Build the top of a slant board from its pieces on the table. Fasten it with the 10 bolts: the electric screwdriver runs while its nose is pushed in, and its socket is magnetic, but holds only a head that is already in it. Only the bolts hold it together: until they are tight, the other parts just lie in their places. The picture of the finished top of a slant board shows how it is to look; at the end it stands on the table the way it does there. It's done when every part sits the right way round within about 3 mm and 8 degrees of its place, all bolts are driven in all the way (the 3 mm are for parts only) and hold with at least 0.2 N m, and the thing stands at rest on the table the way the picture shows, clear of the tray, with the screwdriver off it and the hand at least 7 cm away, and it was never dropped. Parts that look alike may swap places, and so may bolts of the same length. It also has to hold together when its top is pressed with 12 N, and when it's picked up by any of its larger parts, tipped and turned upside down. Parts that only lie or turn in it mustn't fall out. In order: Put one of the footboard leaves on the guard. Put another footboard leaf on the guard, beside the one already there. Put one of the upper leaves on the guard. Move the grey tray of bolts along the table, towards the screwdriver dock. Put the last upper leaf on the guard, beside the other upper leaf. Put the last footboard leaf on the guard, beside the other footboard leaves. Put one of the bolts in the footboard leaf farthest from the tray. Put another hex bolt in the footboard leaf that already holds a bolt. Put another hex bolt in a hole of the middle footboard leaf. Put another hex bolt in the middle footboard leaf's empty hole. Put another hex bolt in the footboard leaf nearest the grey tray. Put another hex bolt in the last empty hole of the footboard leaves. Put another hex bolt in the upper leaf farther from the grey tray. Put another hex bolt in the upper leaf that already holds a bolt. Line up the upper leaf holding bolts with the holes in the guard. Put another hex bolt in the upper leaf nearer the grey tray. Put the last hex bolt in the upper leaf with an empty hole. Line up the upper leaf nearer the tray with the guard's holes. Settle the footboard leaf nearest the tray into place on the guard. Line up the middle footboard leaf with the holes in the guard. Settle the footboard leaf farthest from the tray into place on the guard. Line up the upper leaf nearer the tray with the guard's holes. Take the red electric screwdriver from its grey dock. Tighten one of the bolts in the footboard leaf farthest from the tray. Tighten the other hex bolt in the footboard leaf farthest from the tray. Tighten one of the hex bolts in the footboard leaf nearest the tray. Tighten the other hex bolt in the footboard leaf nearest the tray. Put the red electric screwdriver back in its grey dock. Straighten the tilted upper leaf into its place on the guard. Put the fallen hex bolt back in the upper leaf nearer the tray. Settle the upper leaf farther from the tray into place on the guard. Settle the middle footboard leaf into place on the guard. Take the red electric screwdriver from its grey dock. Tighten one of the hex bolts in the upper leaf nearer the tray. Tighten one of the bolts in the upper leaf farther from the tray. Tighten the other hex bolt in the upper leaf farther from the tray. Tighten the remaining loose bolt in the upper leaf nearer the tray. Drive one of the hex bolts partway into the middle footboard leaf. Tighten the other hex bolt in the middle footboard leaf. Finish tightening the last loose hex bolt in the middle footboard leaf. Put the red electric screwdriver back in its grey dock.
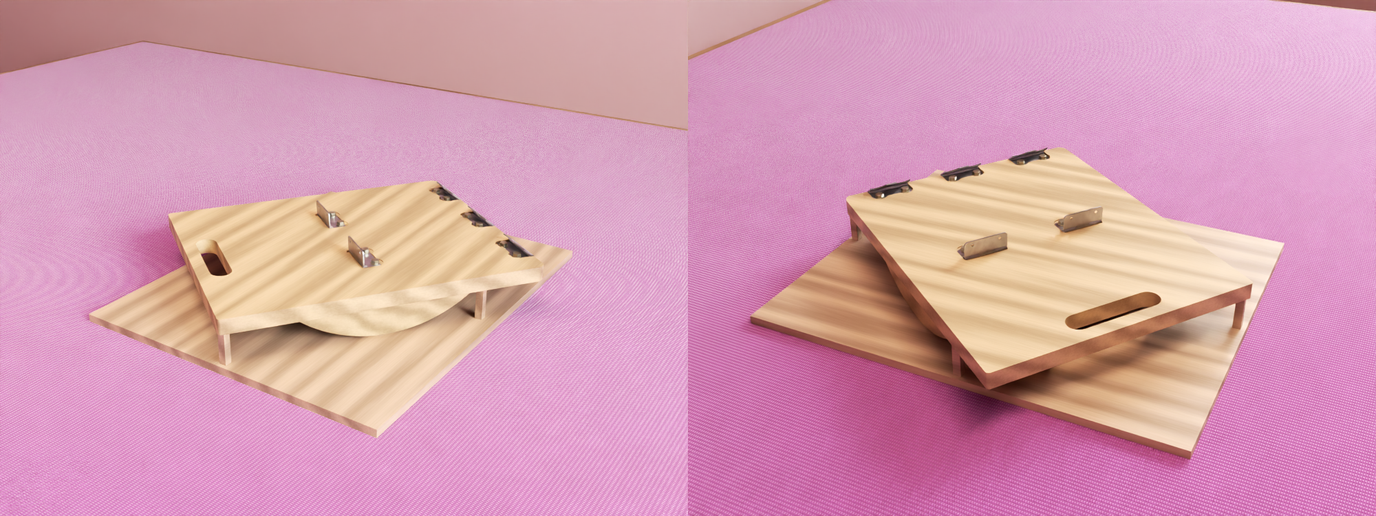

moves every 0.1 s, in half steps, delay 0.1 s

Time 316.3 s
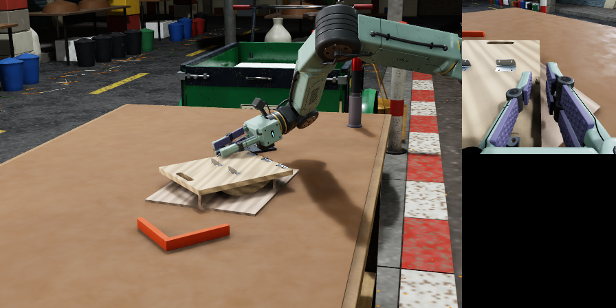C516 R491606627418526450448500585019e552534588

hold
hold
hold
hold
hold
hold
hold
hold
hold
hold
hold
hold
hold
hold
hold
hold
hold
hold
R499500499
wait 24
R501500499500500500481
hold
hold
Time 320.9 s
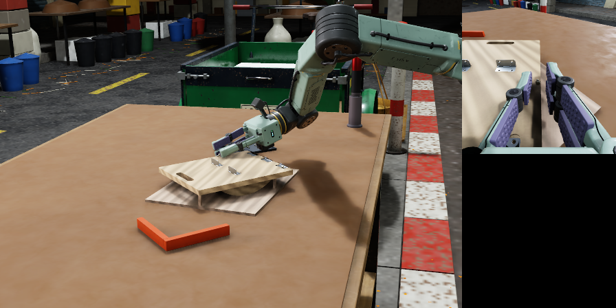C516 R491606626418526450448500585019e553534588

hold
hold
hold
R500500500
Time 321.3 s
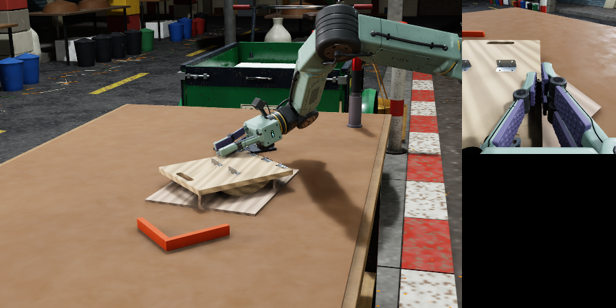C516 R491606626418526450448500585006e553534587

hold
hold
hold
hold
